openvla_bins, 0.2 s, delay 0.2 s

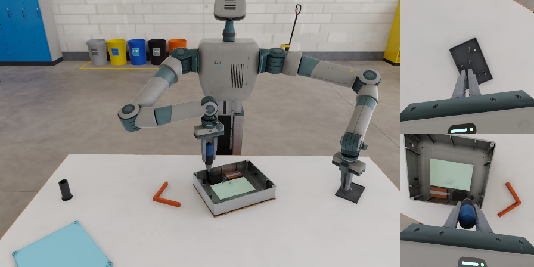R 39 113 1390, 1 89 46, -92 18 -33, 37. L 676 247 1396, 17 81 56, 59 37 -72, 8. Base. Camera 896, -1 -89 -46

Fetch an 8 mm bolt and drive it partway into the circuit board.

128 124 126 128 128 128 0 129 131 130 128 128 128 18 128 128 128
